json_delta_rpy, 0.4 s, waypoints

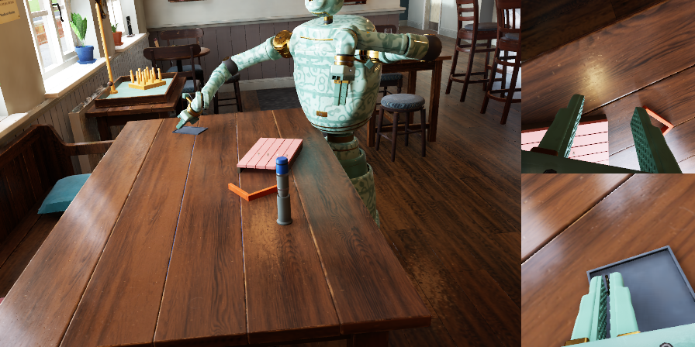R 489 -607 31, 15 -73 -67, -98 -20 0, 6. L 514 320 271, 21 0 -98, 96 17 21, 47. Base. Camera 1842 1162 683, -67 -63 -39, -66 75 -6

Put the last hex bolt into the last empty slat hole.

{"right": {"position": {"x": 30.5, "y": 136.4, "z": 25.7}, "rotation": {"roll": 21.2, "pitch": -0.9, "yaw": -2.3}, "grip": 0.00}, "left": {"position": {"x": -0.3, "y": 0.3, "z": 0.1}}}
